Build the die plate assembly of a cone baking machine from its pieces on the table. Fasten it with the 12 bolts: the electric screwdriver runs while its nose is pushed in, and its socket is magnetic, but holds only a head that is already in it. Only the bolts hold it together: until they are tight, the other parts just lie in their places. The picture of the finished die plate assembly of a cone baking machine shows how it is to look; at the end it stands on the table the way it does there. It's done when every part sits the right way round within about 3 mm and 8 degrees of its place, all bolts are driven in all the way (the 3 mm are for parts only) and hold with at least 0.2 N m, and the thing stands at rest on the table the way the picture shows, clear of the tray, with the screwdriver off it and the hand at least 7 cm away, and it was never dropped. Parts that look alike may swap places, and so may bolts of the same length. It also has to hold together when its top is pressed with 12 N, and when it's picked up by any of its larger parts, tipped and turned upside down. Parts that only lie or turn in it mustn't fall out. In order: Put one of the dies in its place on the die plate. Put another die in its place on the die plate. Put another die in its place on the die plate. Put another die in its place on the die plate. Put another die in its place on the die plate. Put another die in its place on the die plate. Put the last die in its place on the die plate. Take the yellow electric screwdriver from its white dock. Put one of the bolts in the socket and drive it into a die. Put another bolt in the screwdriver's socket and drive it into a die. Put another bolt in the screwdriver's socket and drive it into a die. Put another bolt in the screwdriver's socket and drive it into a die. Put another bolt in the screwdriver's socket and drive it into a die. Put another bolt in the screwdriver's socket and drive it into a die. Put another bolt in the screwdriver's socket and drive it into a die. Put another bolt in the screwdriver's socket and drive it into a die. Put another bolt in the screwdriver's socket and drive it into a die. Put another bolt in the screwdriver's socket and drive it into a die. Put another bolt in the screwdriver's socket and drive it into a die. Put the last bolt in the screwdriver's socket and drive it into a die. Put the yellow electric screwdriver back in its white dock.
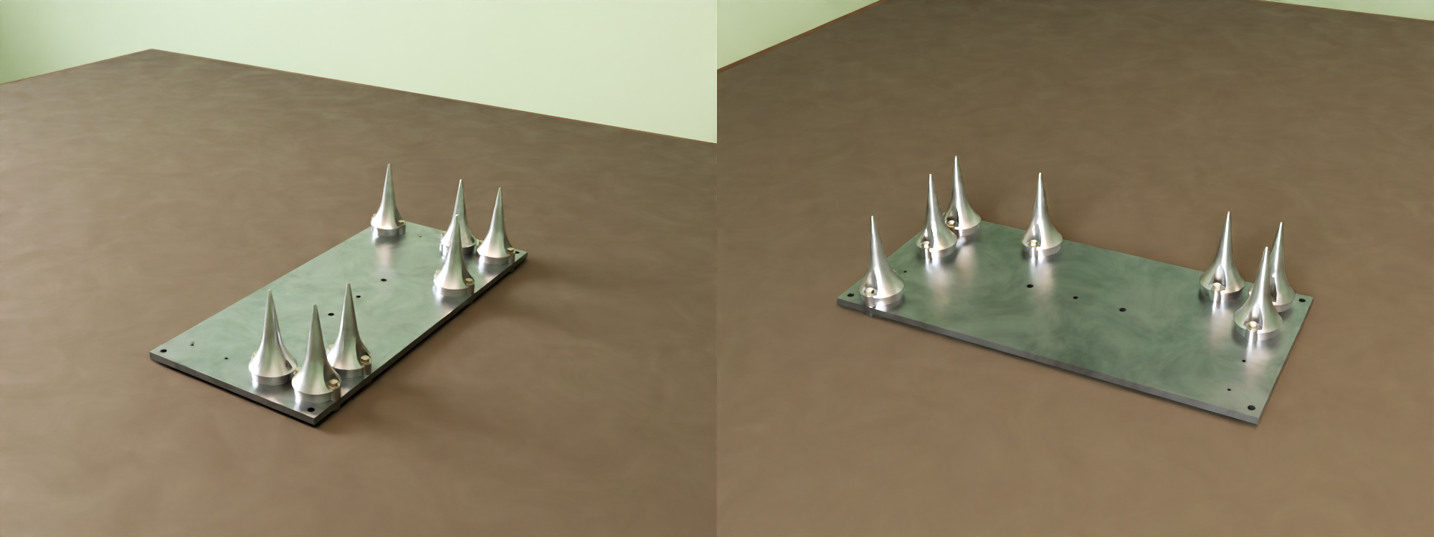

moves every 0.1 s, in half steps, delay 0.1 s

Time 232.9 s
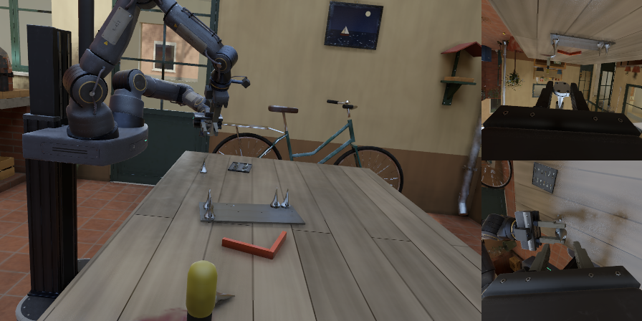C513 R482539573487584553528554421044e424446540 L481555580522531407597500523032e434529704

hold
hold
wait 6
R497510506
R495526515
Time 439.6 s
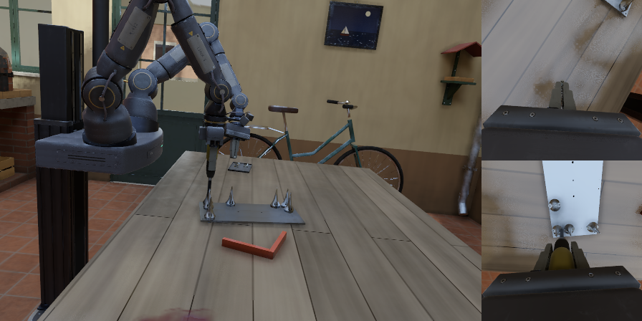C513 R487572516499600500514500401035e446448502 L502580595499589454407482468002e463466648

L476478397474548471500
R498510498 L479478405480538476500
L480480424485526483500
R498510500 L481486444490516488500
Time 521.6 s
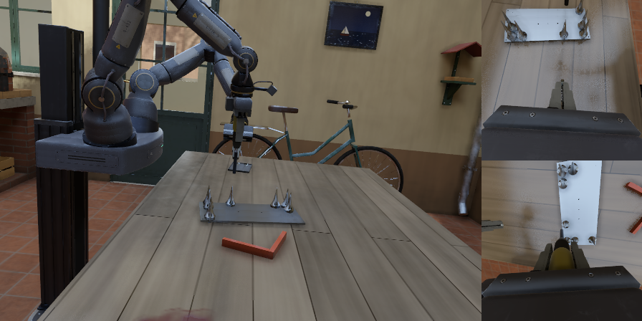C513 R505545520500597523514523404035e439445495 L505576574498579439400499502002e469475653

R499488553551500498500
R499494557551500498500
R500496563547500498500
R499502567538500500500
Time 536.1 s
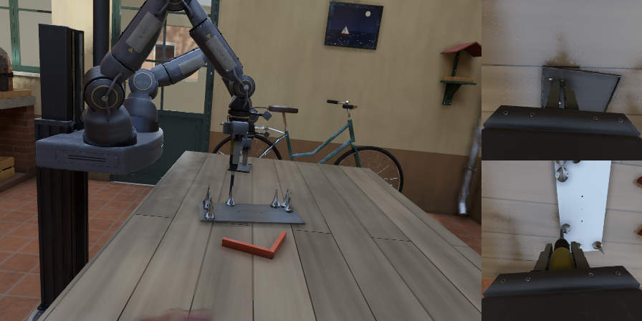C513 R504567525499600500514501401035e453451511 L517602659499600500491500400008e476479644

R498500500 L498504498
R498502500 L498502498
hold
hold
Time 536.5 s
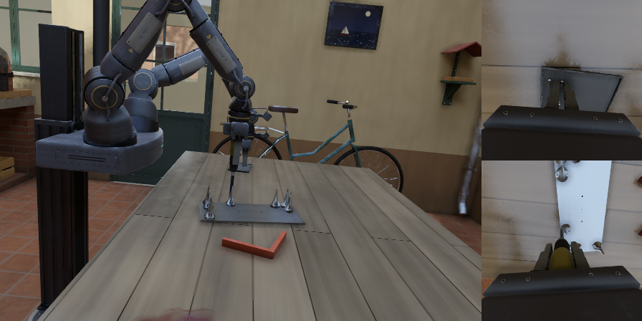C513 R504568525499600500514501401035e454451511 L517603659499600500491500400008e476479644

hold
L498500500
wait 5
R498500500
R498506500 L498502500
R498512500 L498502500500500500492
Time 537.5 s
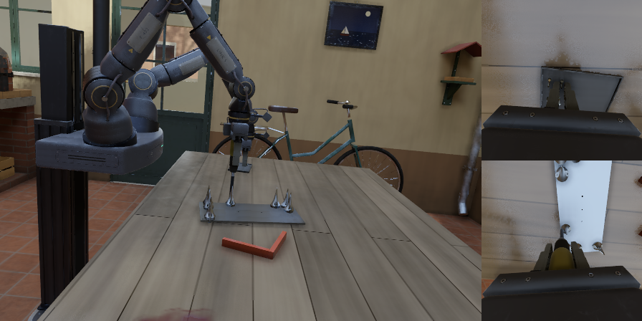C513 R504569525499600501514501401035e454451511 L517603659499600500491500400008e476479644

R498516500
R498514500
hold
R498508498
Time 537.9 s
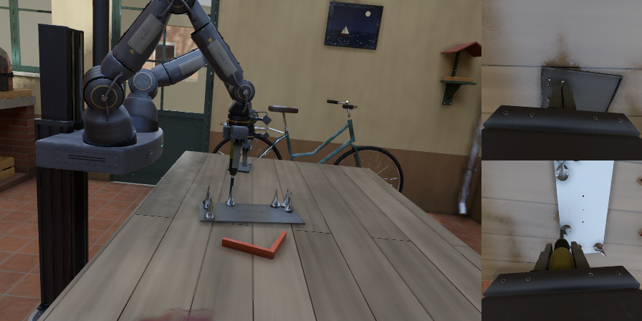C513 R504571525499600500514501401035e456452512 L517603659500600500491500400002e476479644

hold
R498508498
R498508498
R497510495
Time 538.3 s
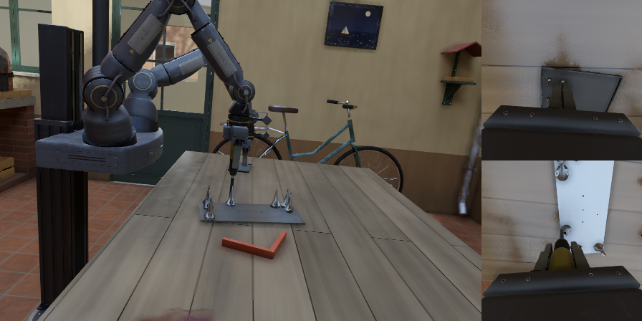C513 R505571525499600501514501401035e456453512 L517603659500600500491500400002e476480644

hold
hold
hold
hold
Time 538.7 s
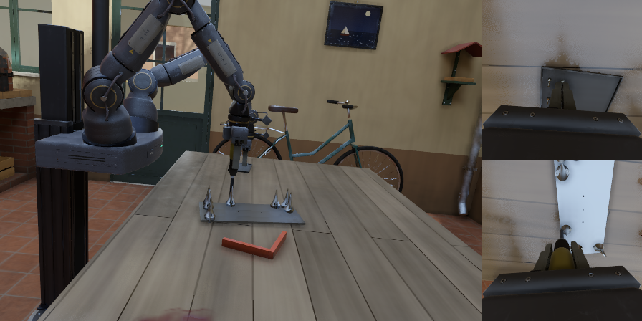C513 R504571525499600501515501401035e456453511 L517603659500600500491500400002e476480644

hold
R498510500 L498494498
L497472495
L497448481498506500500
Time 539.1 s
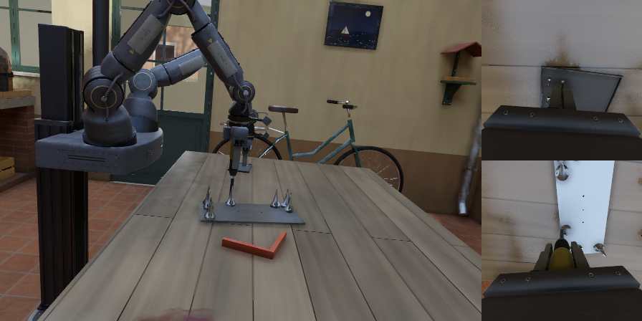C513 R505571525499600500514501401035e456453512 L517601658499600500491500400002e475478643

L498436449492520499500
L500442417486532498500
L501458397480544499500
L500470389476554496500
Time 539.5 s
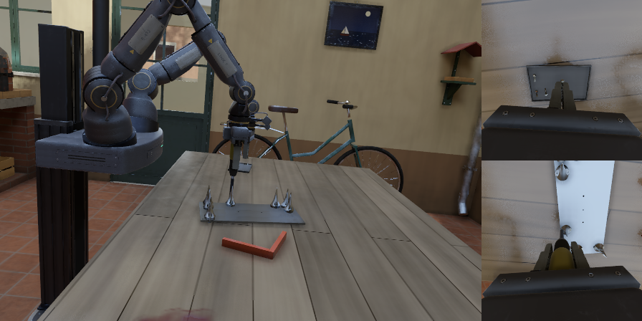C513 R505571525499600501515501401035e456453512 L517590644500600491470492405002e470469641

L501474385471562491500e486496526
R498510500 L499472380470566487500
L499474384468566483500
L497476384467568478500
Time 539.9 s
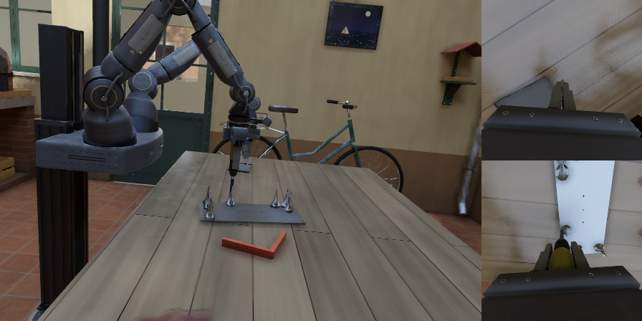C513 R505571525499600500515500401035e456453512 L517585620500596471430479431002e468469646

L499478384467566476500e502528537
R498510498 L503476383468564472500
L503476383470558471500
R496510497 L502476389472550471500
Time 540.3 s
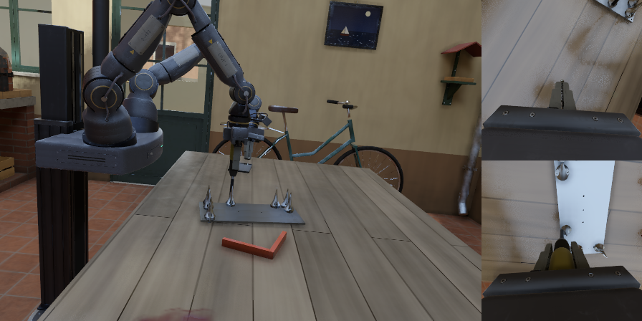C513 R505572525499600501515501401035e456453512 L518581596499587451405485474002e469474651

L499476392476542474500
L501480409481530479500
R496510497 L500482425488522486500
L502486452493512493500
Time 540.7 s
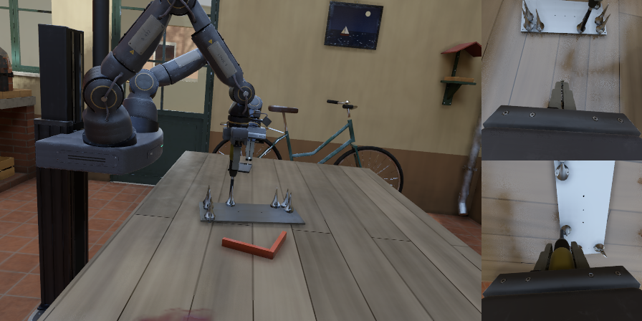C513 R505572525499600501515501401035e456453512 L518576577498580440400498500002e473479650

R496510497 L500492476
R496510497 L499498492
hold
R496510497
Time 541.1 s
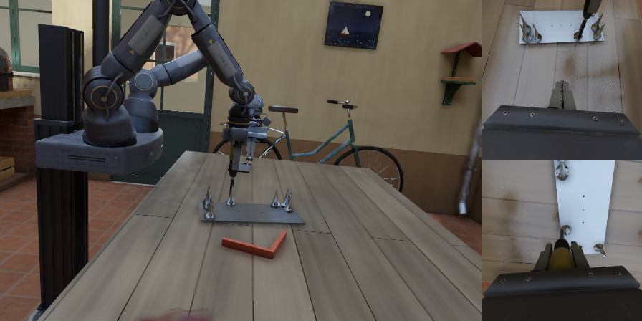C513 R504572525499600501515501401035e456453512 L518576573498579439400499502002e474480649

hold
L498498500
R496510497498500500500
hold
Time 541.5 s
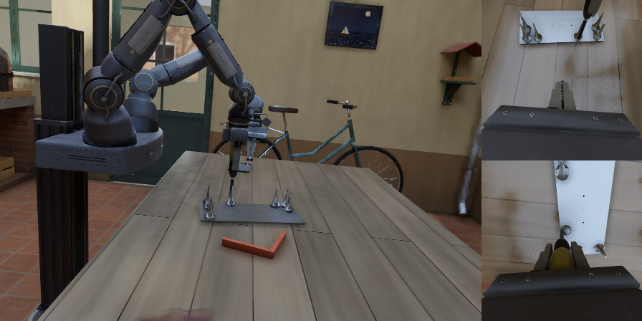C513 R504572525499600501515501401035e456453512 L518576573498579439400499502002e474479649

hold
hold
hold
hold
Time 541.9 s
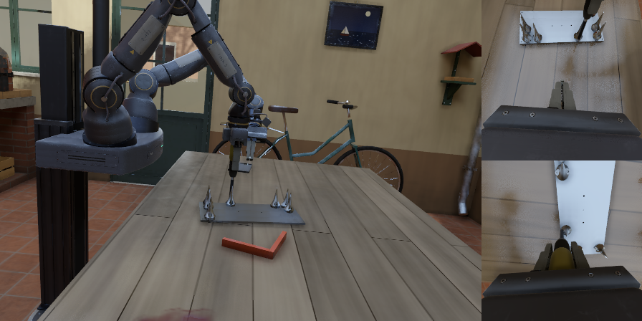C513 R504572525499600501515501401035e456453512 L518576573498579439400499502002e474479649

hold
hold
hold
hold
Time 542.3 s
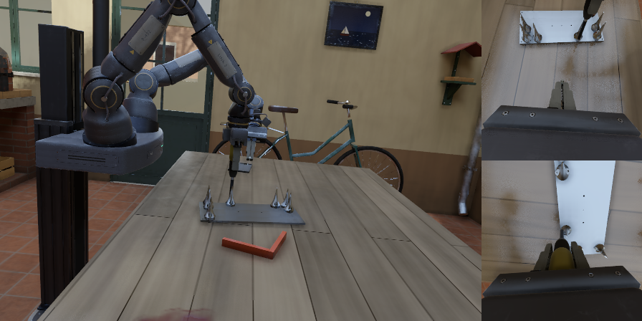C513 R504572525499600501515501401035e456453512 L518576573498579439400499502002e474479649

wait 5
R497496495
R499476496
R499450494
R499422496500500500500 L498498500500500498500
R499404492508500499500
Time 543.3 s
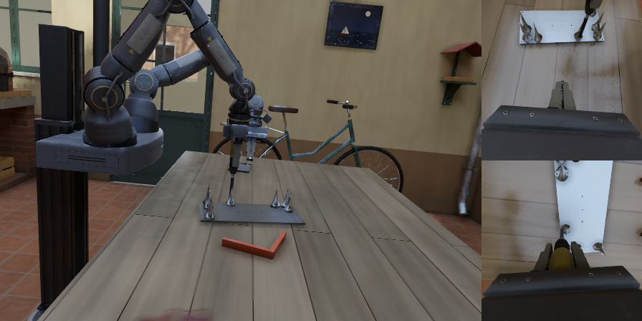C513 R505566524499600501514501401035e451449510 L519576573498579439400499502002e473479649

R502402490520500499500
R509416493533502499500
R517432507543500499500
R527452523549500500500
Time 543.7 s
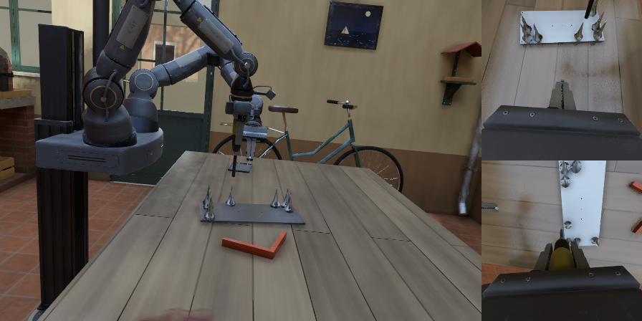C513 R506547524500598518514518403035e442446498 L519576573498579439400500502002e473479649

R531474535551500500500
R535488544553500499500
R535494548551500498500
R530500552543502497500
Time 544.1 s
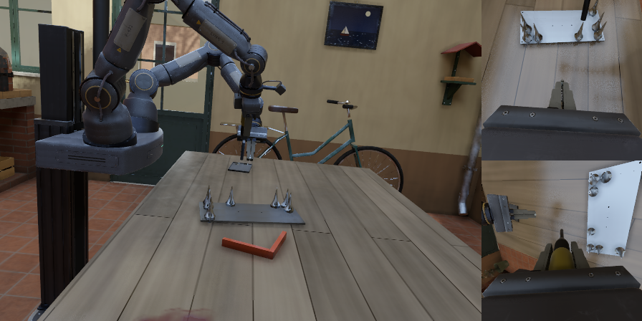C513 R513542531500586551514551415035e448451491 L519576573498579439400500502002e473479649

R527506559537502498500
R521514556524500500500
R513520547512500500500
R503518529
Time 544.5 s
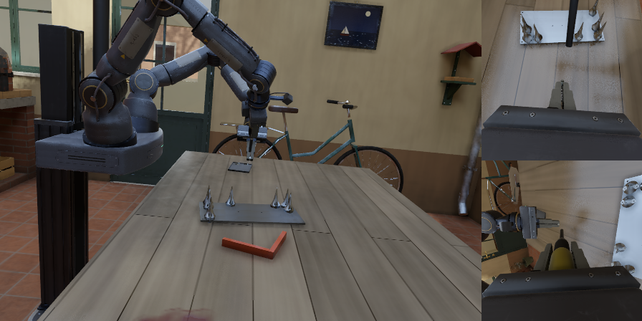C513 R518545542500572570514569429035e455458489 L519576573498579439400500502002e473479649

R498508514
hold
hold
hold
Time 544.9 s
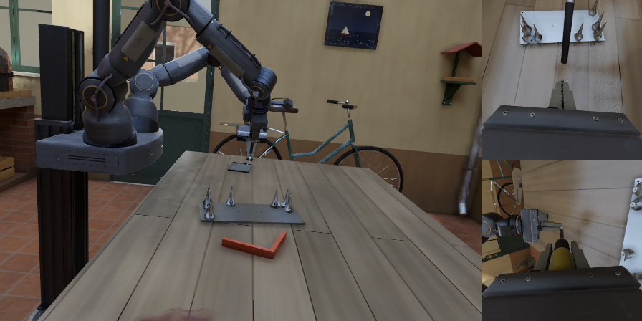C513 R519547545501572570514569429035e456458489 L519576573498579439400500502002e473479649

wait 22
R497502504
R499510516
R500518526
R498518526
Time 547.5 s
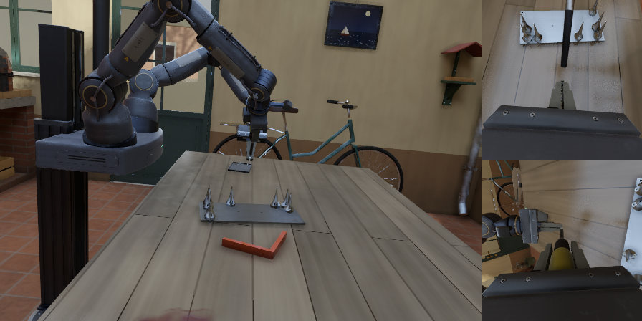C513 R519549548501572570514569429035e458459490 L519576573498579439400500502002e473479649

R497514518
R496510512
R497506508 L498496500
R497504508
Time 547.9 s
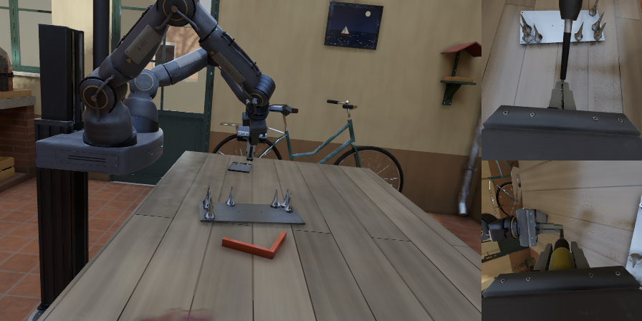C513 R519552551501572570514569429035e460461491 L519576573498579439400500502002e473479649

R498506510
R498508512
R498510512
R498506512 L497494495
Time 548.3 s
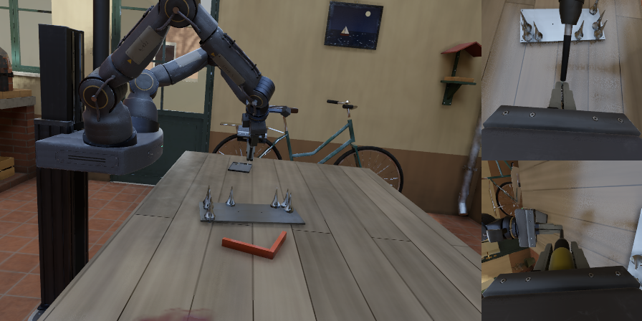C513 R519553552501572570514569429035e460461492 L519576574498580440400499502001e473479649

R498504512
hold
R497500506502500500500
R496498497
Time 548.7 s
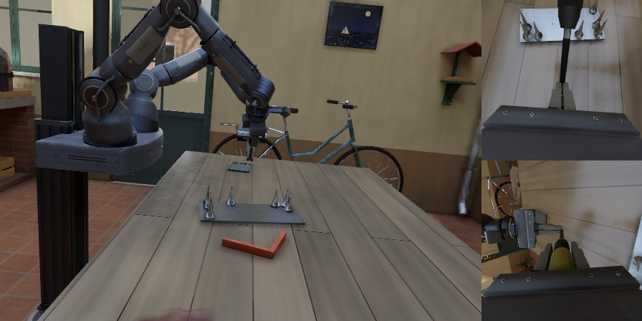C513 R519553553501572570514569429035e461461492 L519576574498580440400499502002e473479649

R497496493
R497498495
hold
R498500500
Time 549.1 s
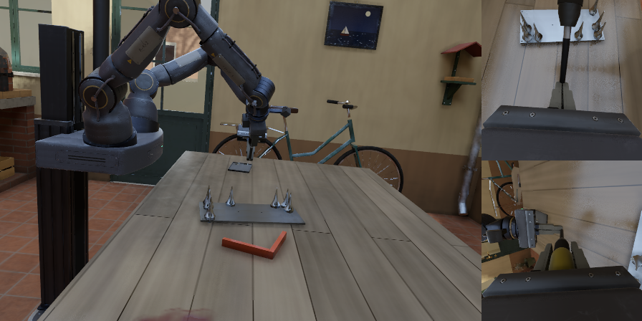C513 R519553552501571570514569429035e460461491 L519576574498580440400500502001e473479649

hold
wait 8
L498498498500500500514
L498498498500500500508
hold
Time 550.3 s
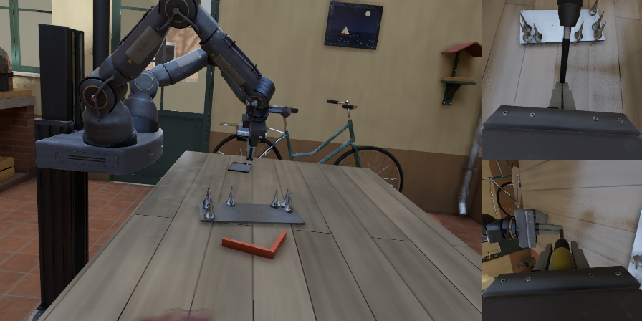C513 R519553552501571570514569429035e460461491 L519576574498580440400499502001e473479649

L498498500498500500500
hold
hold
hold
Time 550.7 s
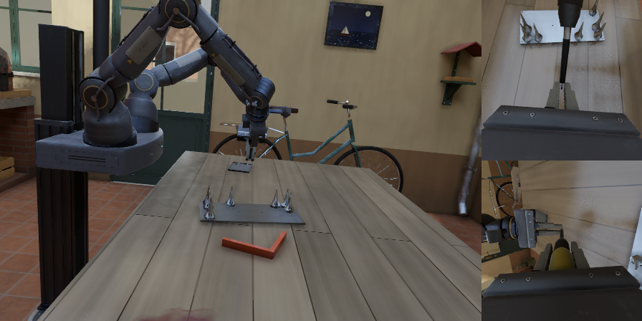C513 R519553552501571570514569429035e461461491 L519576574498579439400499502008e473479649

R499486492 L499486508
R502470476498500500500 L500466524
R511460455488500500500 L499460553503508494500e471478530
R524458441476500500500 L493464582508518487500
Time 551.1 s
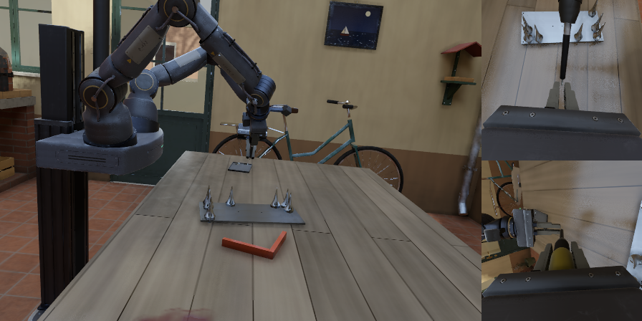C513 R519550549501572569514568428035e458459491 L519571577498579439400500502008e470476652

R537464437465500500500 L489484606513528480500
R546466441457500501500 L489500614518538475500
R547472447451500500500 L489512618521548471500e467496539
R549476449449500500500 L488512620523554469500
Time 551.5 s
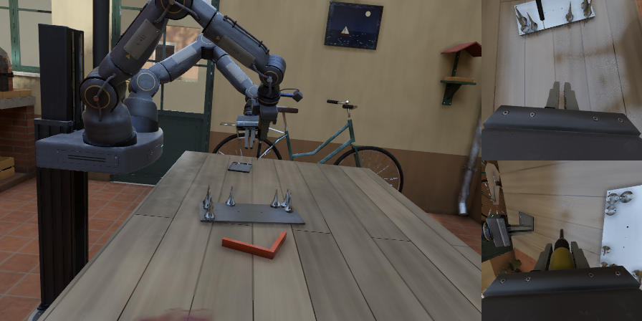C513 R528543536500588548514547413035e458456499 L517569598499586448404514526008e461472660

R549484451449500500500 L488510622525560470500
R551490452449500500500 L488508622527564470500
R543518460458500499500 L488508620529566474500
R533552471465500500500 L488510622530570477500e474500524
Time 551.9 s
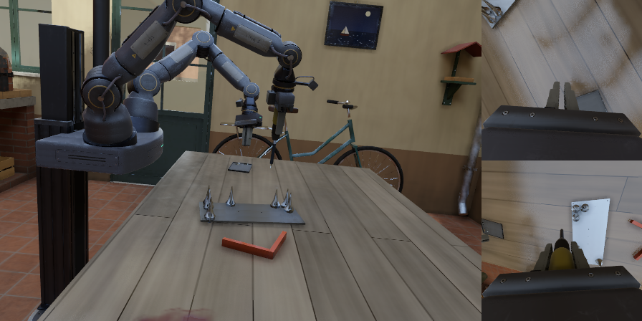C513 R538540526500599514514514402035e464460511 L515571624499594465429524566008e454470666

R517578485478500500500 L489510616530570481500
R503586494 L489510614527566484500
R496578497 L486524609526564488500
R496560497 L484548599524558492500
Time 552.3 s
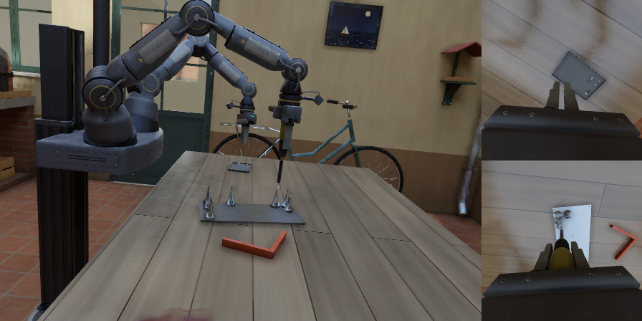C513 R541557524499600501514501401035e470467515 L513574648499599484473515595008e450471671

R500534500e512518512 L487574569521550495500
R498514500 L492594537517540497500
L494590509512526498500e537552508
R496496497498500500500 L494568497506514499500
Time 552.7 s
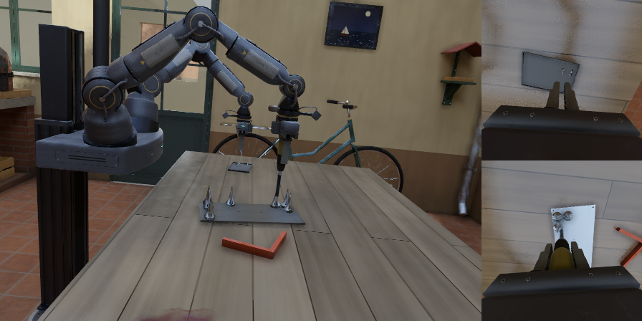C513 R541563524499600501514501401035e472469517 L511591661499600498506503600008e454480674

L495540495
hold
L498502498
hold
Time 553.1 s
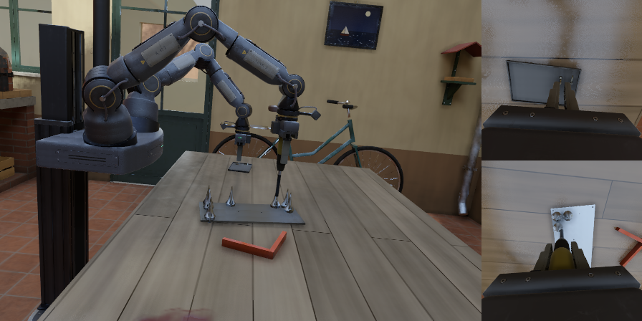C513 R541563524499600500514500401035e472468517 L510598661499600499510501599008e457484674

hold
hold
hold
hold
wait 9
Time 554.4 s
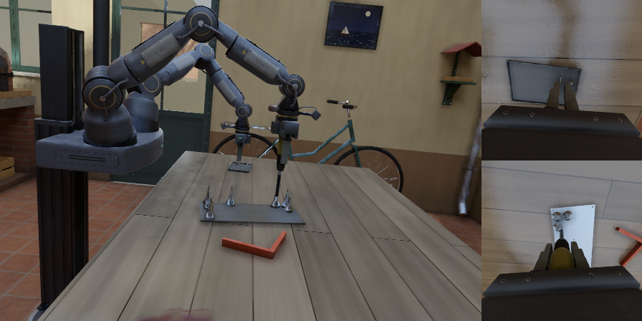C513 R541563524499600500514500401035e472469517 L510598660499600499510501600008e457484674

hold
hold
hold
hold
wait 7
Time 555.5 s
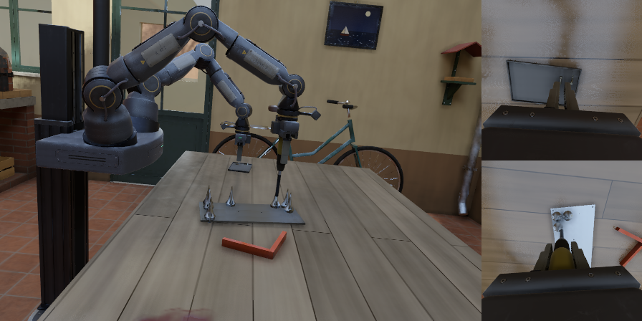C513 R541563524499600500514500401035e472469517 L510598660499600499510501600008e457484674

hold
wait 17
R500504498 L498504498502498500500
R502512498 L501512494502496500500
R502514500 L501516494
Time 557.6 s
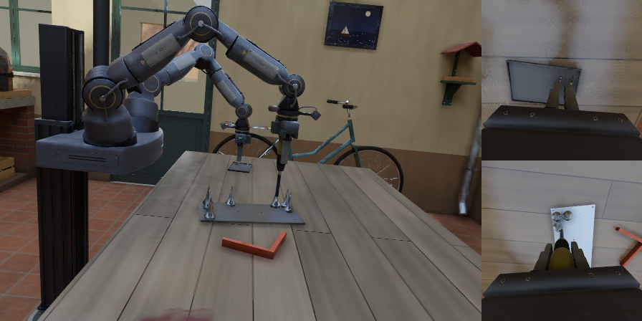C513 R542564524499600500514500401035e472470517 L510599660499600500509500600008e458484674

R500510500 L500514498
R498504500 L498510500
R496504497 L496506499
L498502498
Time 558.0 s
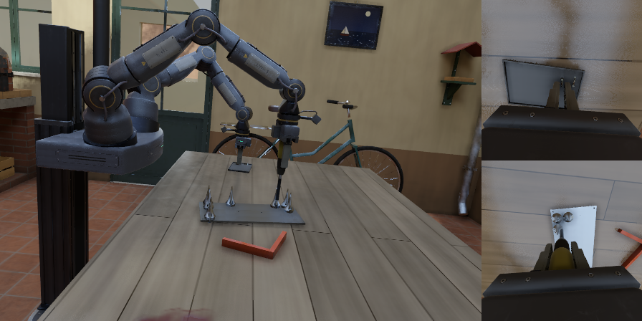C513 R542567524499600500514500401035e473471517 L511602660499600500508500600008e459486674

R496500497
R496500497 L498500498
R496500497 L498502500
R496502497 L498504500
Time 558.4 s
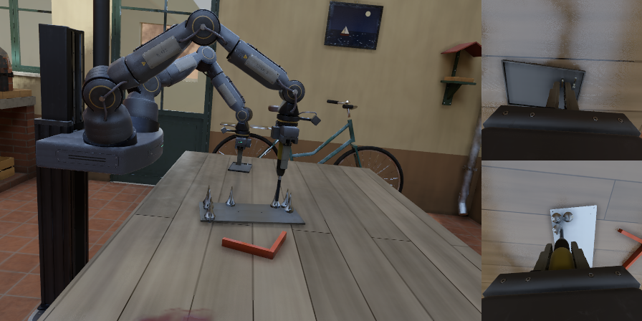C513 R542567524499600500514500401035e473471517 L511603660499600500508500600008e459486674

R496502497 L498504500
R496502497 L498502498
hold
hold
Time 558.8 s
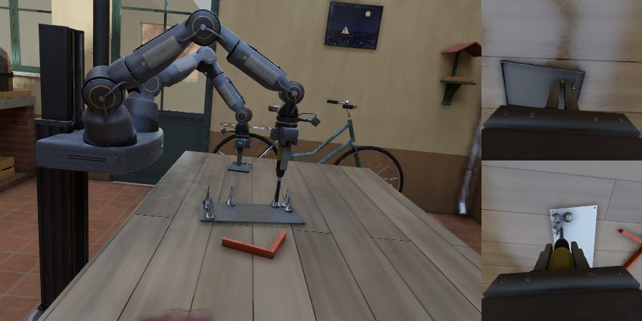C513 R542568524500600500514500401035e473471517 L511603660499600500508500600008e460487674

hold
hold
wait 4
R498500500 L498500498500500498492
R498506500
